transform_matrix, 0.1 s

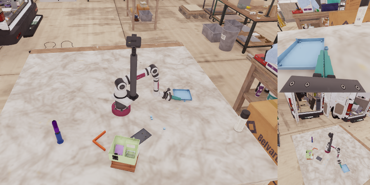R -436 368 23, -59 75 -30, 81 57 -16, 1. Camera 1042 869 1292, -65 -43 -63, -57 82 3
matrix: -0.054 0.809 -0.585 -0.436 0.334 0.567 0.753 0.368 0.941 -0.155 -0.301 0.023; gripper: 0.001

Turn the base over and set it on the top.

matrix: -0.024 0.841 -0.541 -0.424 0.330 0.518 0.789 0.377 0.944 -0.160 -0.290 0.022; gripper: 0.000
